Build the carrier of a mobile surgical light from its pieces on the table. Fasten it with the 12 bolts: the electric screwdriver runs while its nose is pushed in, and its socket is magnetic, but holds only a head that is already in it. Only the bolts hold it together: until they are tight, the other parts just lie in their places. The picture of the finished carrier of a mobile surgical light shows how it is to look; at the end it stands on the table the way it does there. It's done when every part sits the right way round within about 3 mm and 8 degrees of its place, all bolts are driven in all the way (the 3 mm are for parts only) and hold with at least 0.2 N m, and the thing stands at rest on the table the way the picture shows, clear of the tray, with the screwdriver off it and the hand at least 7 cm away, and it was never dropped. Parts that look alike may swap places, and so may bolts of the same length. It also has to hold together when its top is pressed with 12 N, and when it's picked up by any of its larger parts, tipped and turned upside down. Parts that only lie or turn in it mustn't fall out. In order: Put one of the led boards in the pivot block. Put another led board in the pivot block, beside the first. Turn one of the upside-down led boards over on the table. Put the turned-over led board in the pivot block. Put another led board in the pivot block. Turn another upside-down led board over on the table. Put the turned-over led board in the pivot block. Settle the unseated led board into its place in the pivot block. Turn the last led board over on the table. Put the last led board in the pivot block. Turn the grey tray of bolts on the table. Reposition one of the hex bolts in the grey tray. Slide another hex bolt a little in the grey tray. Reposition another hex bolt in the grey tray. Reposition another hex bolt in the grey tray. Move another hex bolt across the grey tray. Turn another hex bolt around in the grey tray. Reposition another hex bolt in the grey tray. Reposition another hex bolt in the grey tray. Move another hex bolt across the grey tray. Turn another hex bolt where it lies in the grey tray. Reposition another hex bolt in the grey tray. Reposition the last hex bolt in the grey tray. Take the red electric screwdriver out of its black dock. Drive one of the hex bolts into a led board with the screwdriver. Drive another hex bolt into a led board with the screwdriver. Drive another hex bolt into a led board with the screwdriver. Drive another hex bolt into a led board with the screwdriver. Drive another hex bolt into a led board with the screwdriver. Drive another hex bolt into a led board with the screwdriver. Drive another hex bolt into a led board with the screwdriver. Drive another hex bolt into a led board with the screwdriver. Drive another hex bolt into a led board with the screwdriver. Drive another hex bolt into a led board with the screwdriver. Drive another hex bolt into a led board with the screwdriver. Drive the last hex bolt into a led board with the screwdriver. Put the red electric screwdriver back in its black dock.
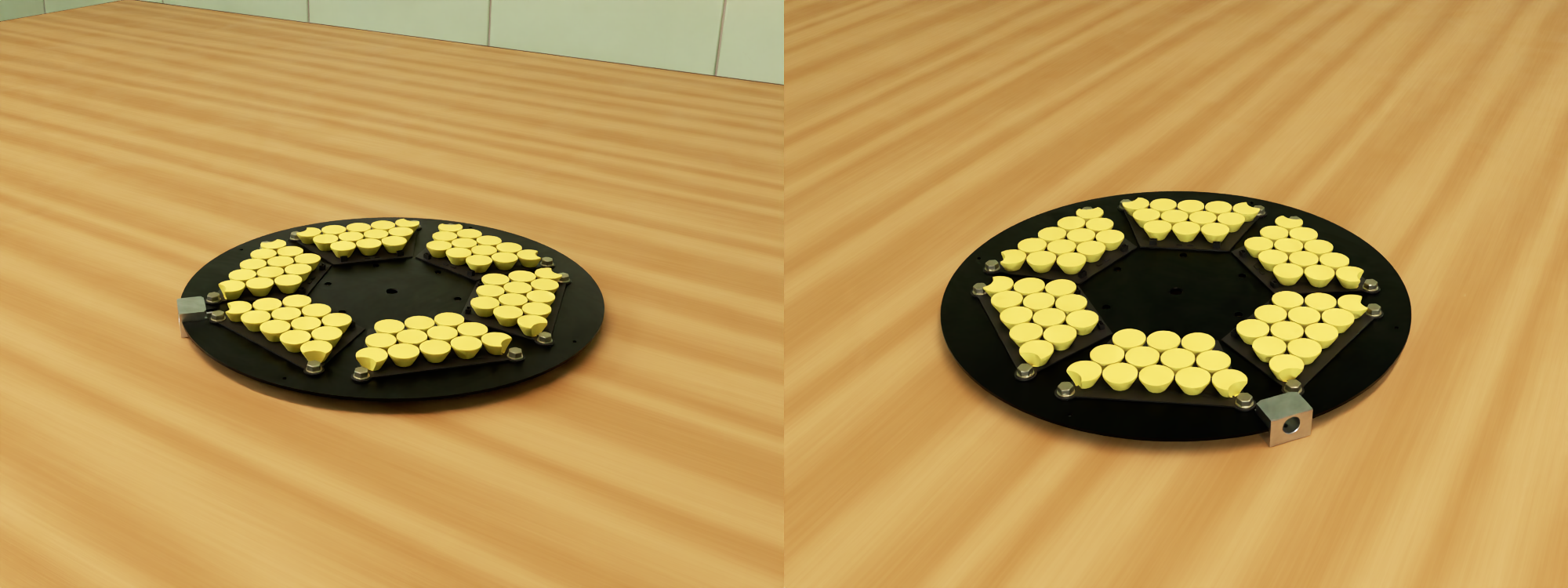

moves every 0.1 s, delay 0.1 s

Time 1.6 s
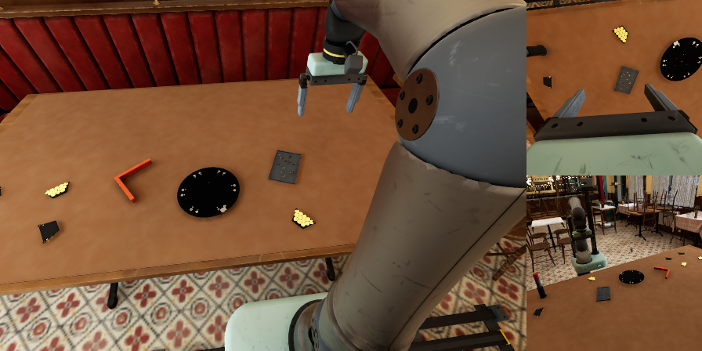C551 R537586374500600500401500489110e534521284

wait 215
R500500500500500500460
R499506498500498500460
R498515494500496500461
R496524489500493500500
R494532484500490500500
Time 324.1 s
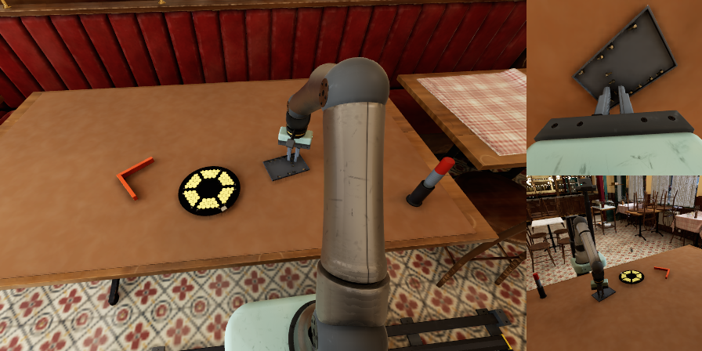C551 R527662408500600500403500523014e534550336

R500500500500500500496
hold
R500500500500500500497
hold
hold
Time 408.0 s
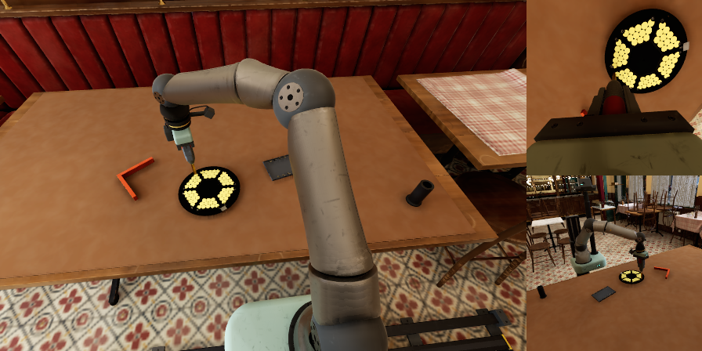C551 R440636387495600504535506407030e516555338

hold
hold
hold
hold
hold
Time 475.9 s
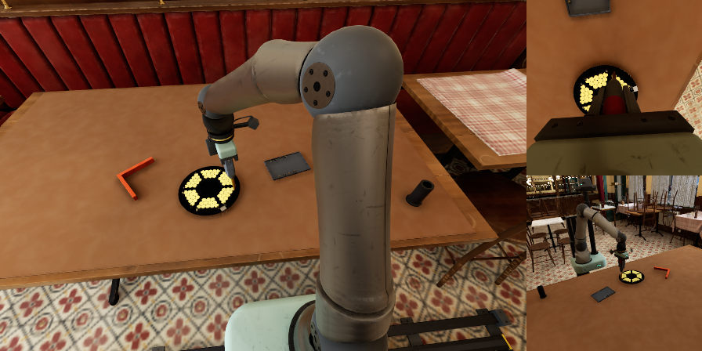C551 R474636371502600499535499406030e522532313

hold
hold
hold
hold
hold
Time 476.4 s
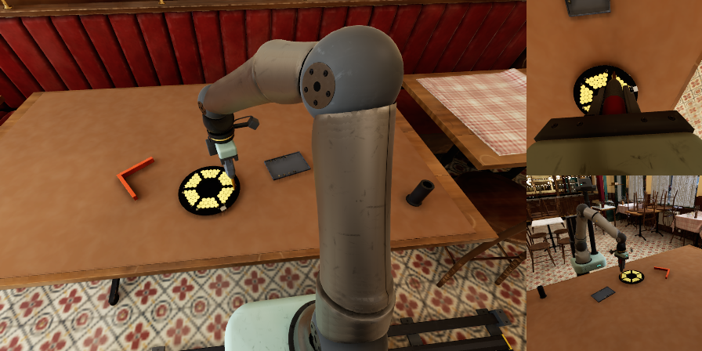C551 R474636371502600499535499406030e522532313

hold
hold
hold
hold
hold
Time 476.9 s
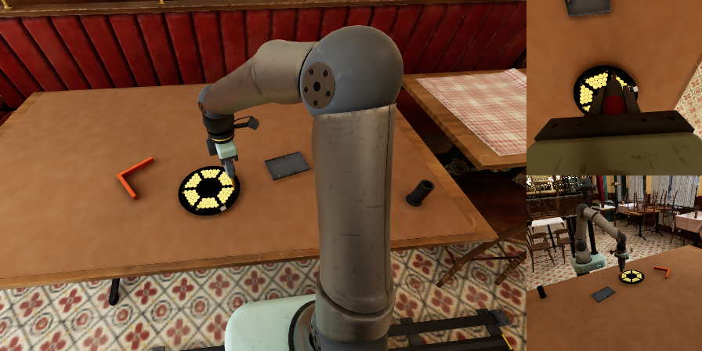C551 R474636371502600499535499406030e522533313

hold
hold
hold
hold
hold
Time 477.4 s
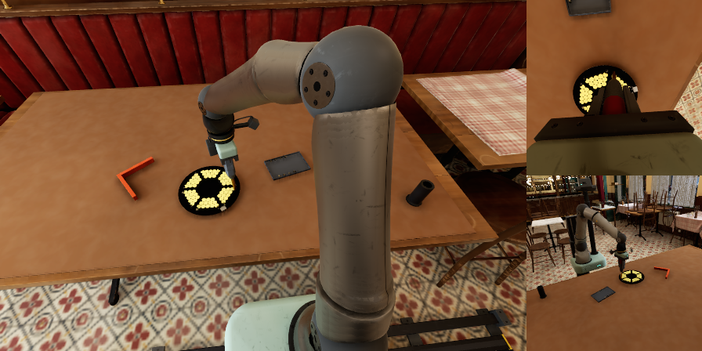C551 R474636371502600499535499406030e522533313

hold
hold
R500512500
R500507501
R501502501
R501498501500500501500
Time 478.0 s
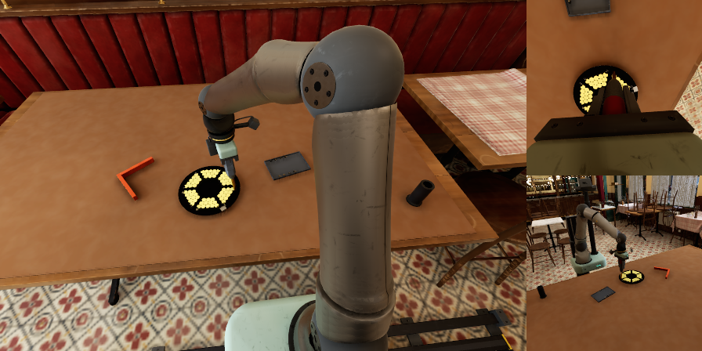C551 R474636371502600499535498406030e523532312

R500497501
R500499500
R500499501499500500500
R500499504496500500500
R500500508492500500500
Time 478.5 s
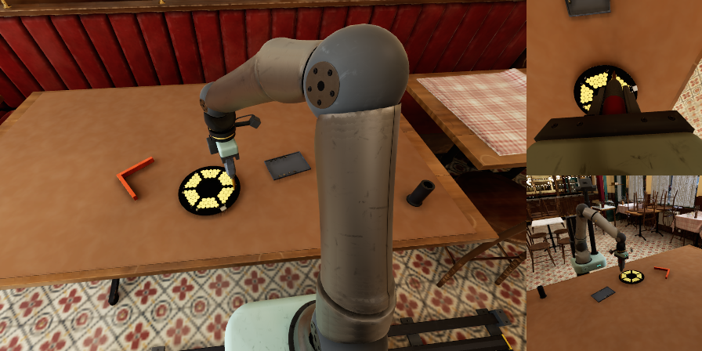C551 R474635372501600497535497406030e523533313

R499500510488500499500
R499501513485500499500
R500502515484501500500e500528536
R500503514486501500500
R499504512488501500500
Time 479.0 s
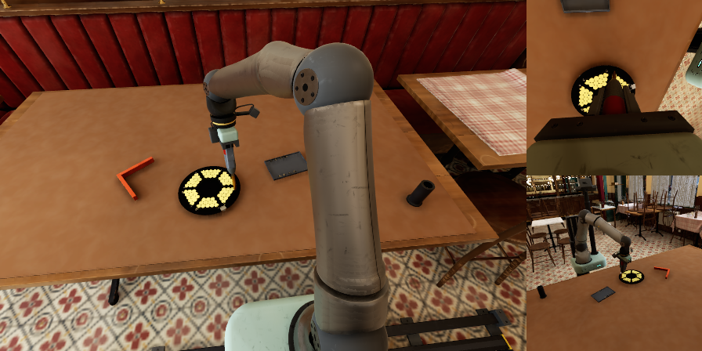C551 R474635378503596471534472410030e522546330

R498503509491500500500
R499502506494500500500
R500497502497500500500
R500491500
R500488500
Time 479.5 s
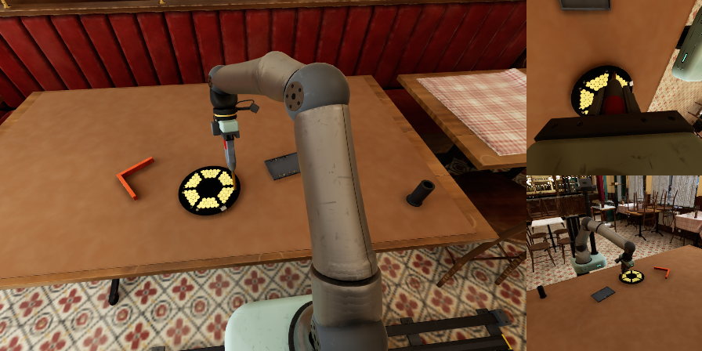C551 R474635382503591459534461415030e521552336

R500487500
R500490500
hold
hold
hold
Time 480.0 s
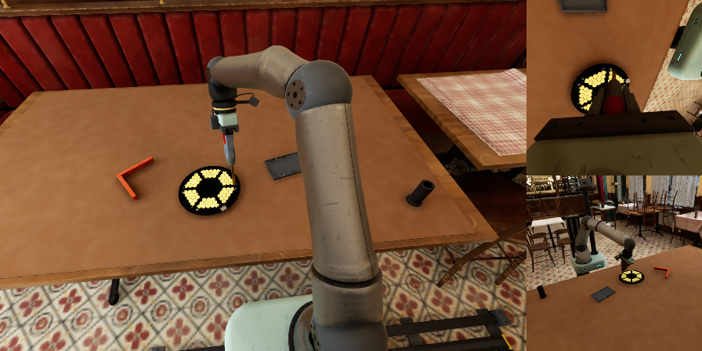C551 R474630382503591459534461415030e521551335

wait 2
R500499500
R500493501501500499500
R500486501502499497500
R502488501505495493500
R505494502508492489500
R505498502510491488500
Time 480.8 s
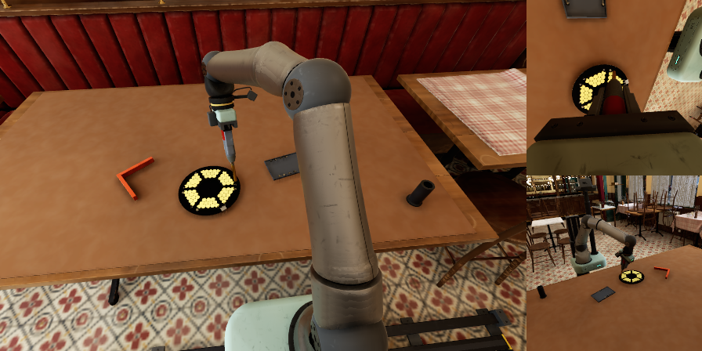C551 R474626382512593465535463414030e517548332

R506499501511491488500
R507501501512491488500
R507502501512491488500
R508504501512491488500
R508505500512491489500
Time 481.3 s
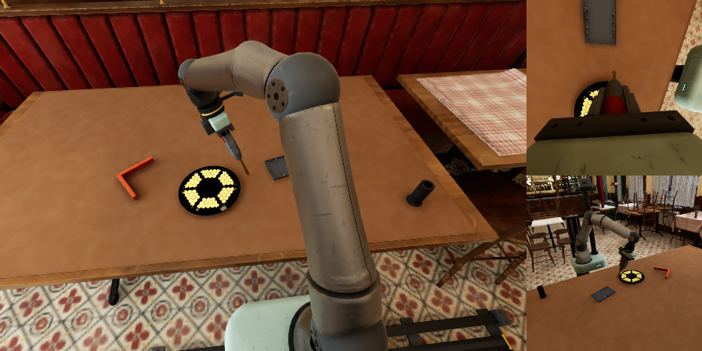C551 R478627383538592490543473414030e511543324

R510505499512492489500
R511505499512492489500
R511507499512491489500
R512508499513491489500
R514508500513491490500
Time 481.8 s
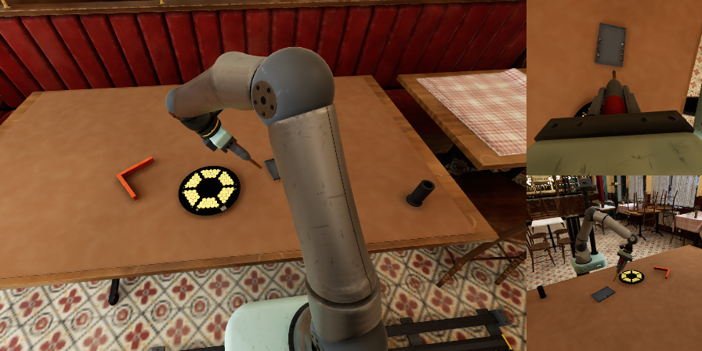C551 R484631383556581519553483417030e507539317

R515508499513491490500
R515510499513492490500
R514511500513492491500
R517512501514491491500
R518512501514491491500
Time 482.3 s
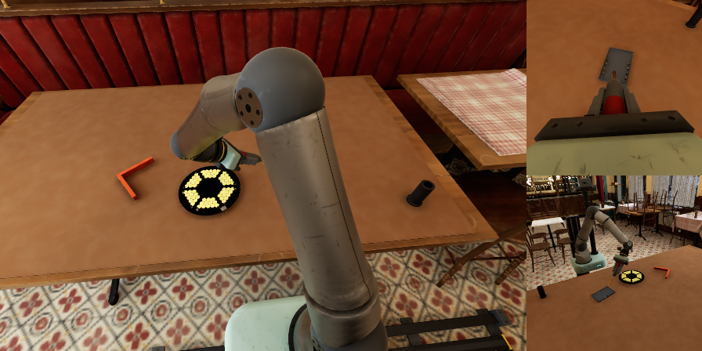C551 R493637383563561548564494423030e503538313

R518514502514492491500
R519516502514492492500
R514518502510494494500
R507519501505497497500
R502514500
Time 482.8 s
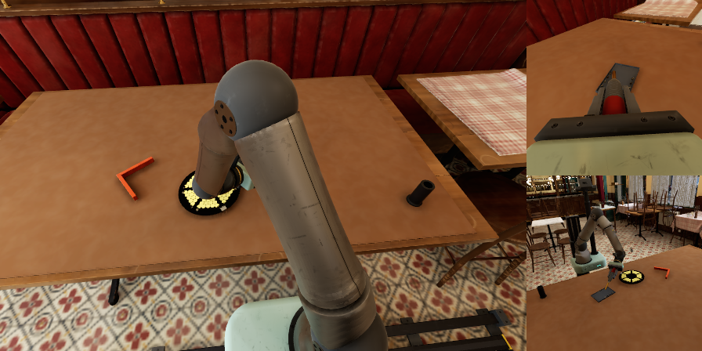C551 R502646384562539568574501433030e496544317

hold
hold
hold
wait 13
R500500503501500499500
R501503511
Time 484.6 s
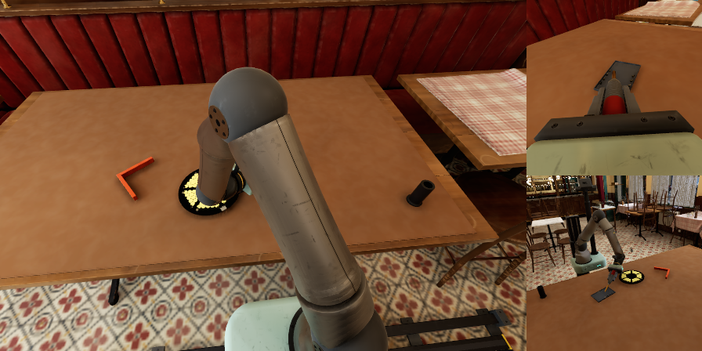C551 R502649384562538569574501433030e495546318

R501506516
R502509515
R503510512500499500500
R508507508e505505509
R512502505
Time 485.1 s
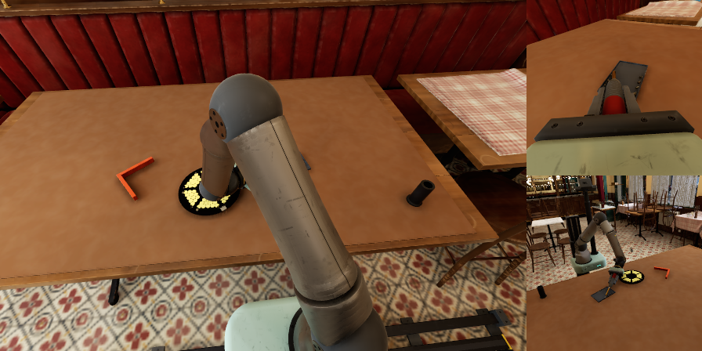C551 R503653391562538569574501433030e495550323

R514500505
R514500506
R515500505
R515500505
R515500505
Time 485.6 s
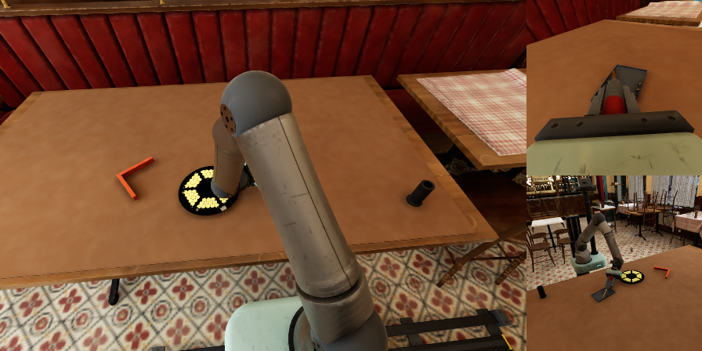C551 R511653394562537569575501433030e498549325

R512500505500501500500
R502500504500505500500
R494501505500508500500
R491502507500509500500
R493503506499508501500
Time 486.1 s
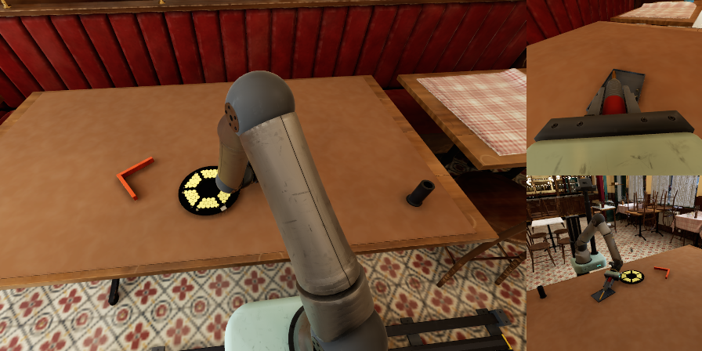C551 R513653397568537564568501427030e497553328

R497502504
R501502501
R504502502
R506502502
R505503503
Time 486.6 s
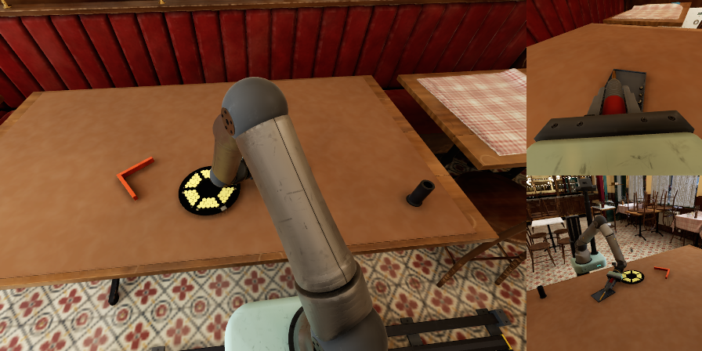C551 R513654399571536560564501423030e497554329

R504504503
R505504504
R505504503
R504504503
hold
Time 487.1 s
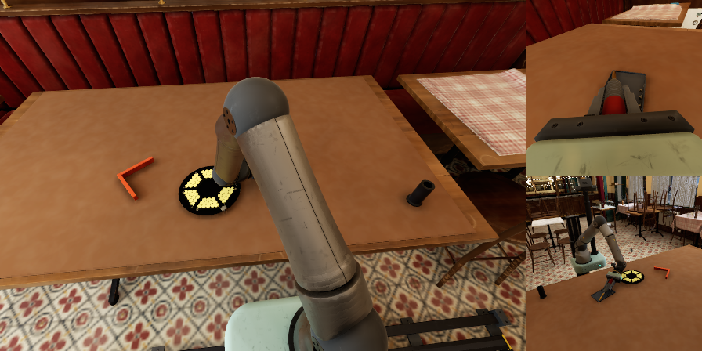C551 R514654400572536560564501423030e497555330

R503503502
R503503503499499502500
hold
R502502502
R500500499
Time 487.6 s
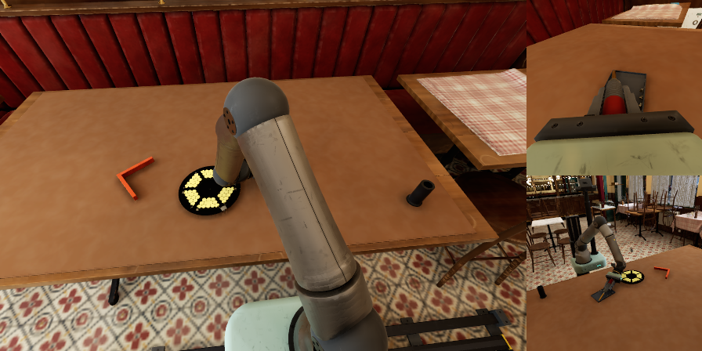C551 R514654400572536560564501423030e497554330

R498498497
R496496496
R493494493
R490491488
R488490484
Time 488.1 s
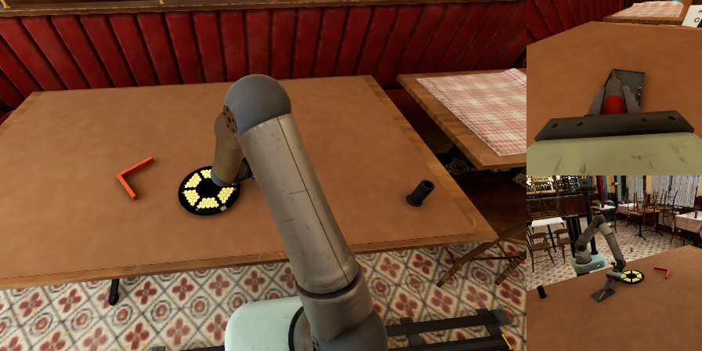C551 R512652397571538560564501423030e497551326

R488492484
R490495487
R494498493
R499499498
hold
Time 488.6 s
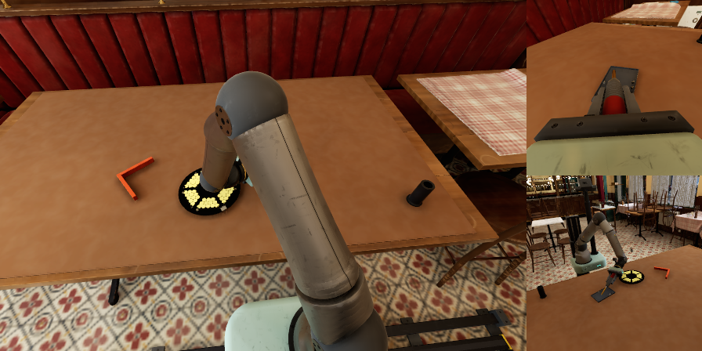C551 R507650391571538560564501424030e496549323

hold
hold
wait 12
R500497500
R500489500
R497481499499501502500
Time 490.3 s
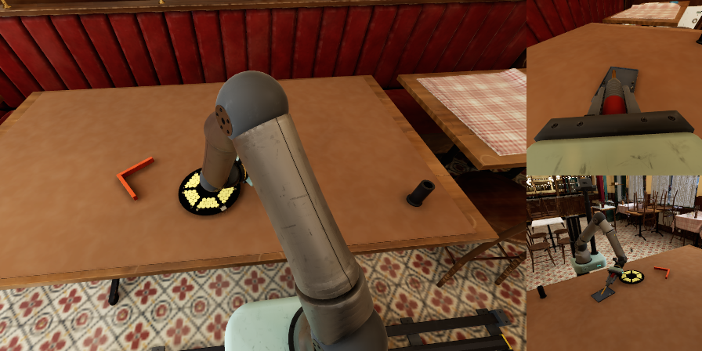C551 R507648391571538560564501424030e497548322

R489477496495503507500
R481476494491504511500
R478479493490504513500
R479483493490504514500
R480486494490504514500
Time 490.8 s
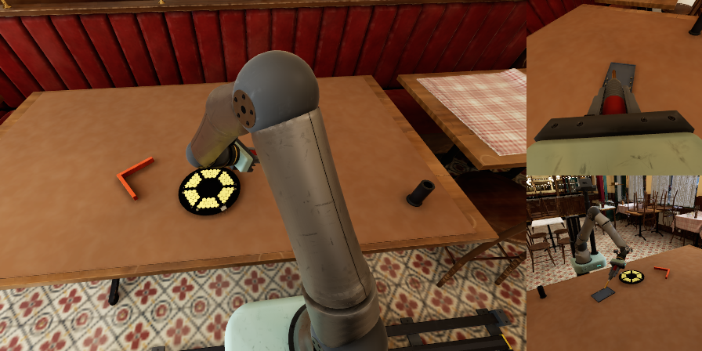C551 R498636387564560548559501419030e505538314

R481487494490505514500
R482488493490505515500
R483489493491505515500
R483489494491505515500
R484490494491505515500
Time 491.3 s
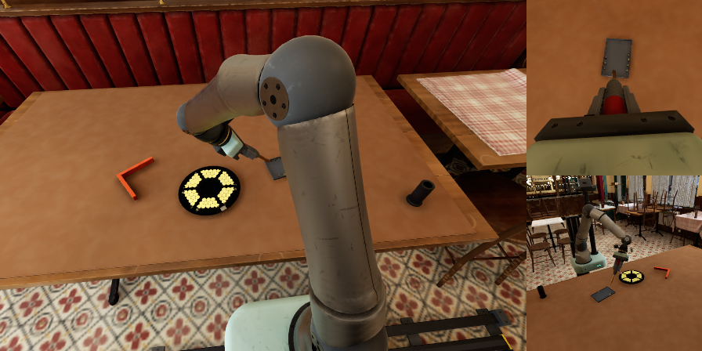C551 R488630384547583528550501414030e513534311

R486491494491505515500
R486492494492505516500
R486493494492505516500
R487494493492505516500
R488495493493505516500
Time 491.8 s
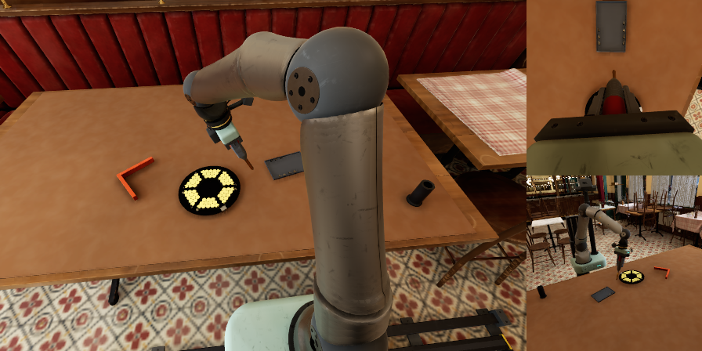C551 R480625380521597510542500409030e520532311

R489496493493505516500
R489502492493505516500
R491508493494504514500
R495514496497502509500
R499516499499501503500
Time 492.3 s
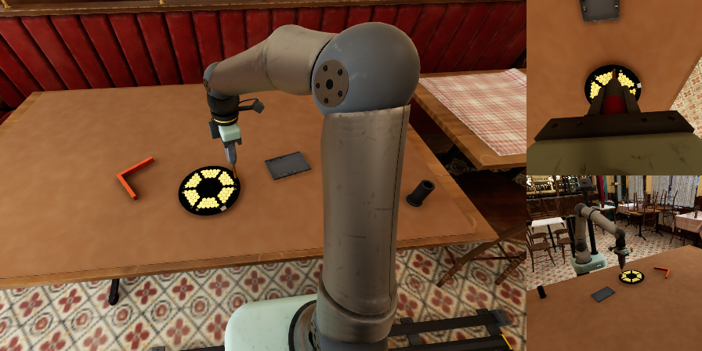C551 R475628377495600499535501406030e526532312

R500510500
R500502500
hold
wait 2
R500500500
R500503500
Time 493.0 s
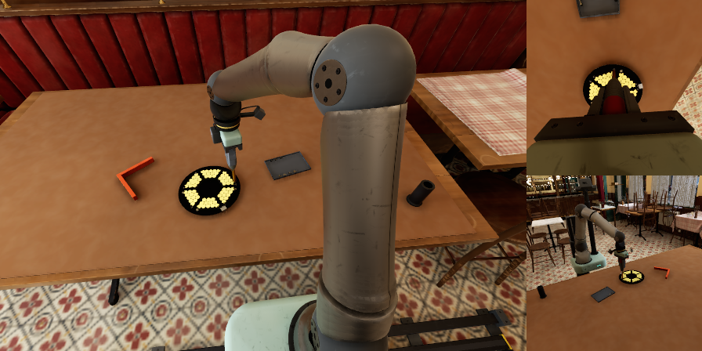C551 R475631377495600499535500406030e525532313

R500506500
R500506500
R500504500
R501504500
R501506500
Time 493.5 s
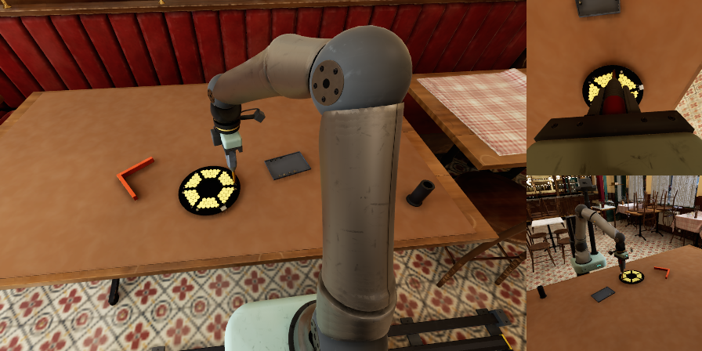C551 R475633377495600499535500406030e525533314

hold
hold
R501504500
hold
hold
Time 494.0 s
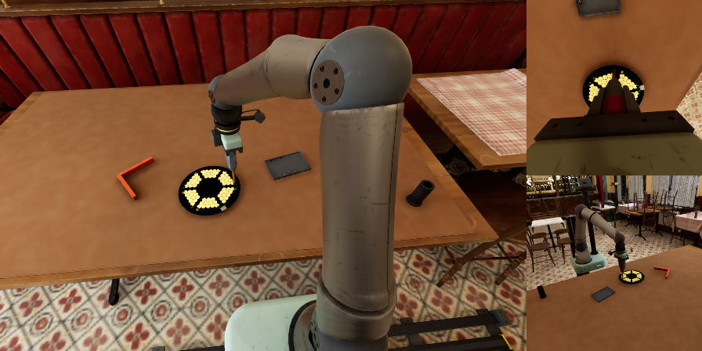C551 R475633377495600499535501406030e525533314

R500502499
R501499499
R501496499
R501495499
R500495500
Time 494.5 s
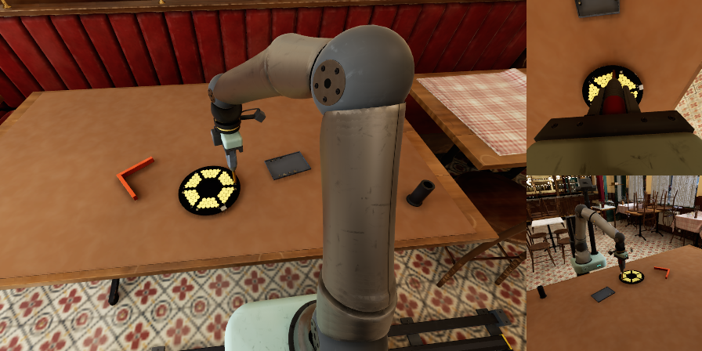C551 R475632376495600499535500406030e525533313

R500497500
hold
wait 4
R500502500
R499505499
R499506499
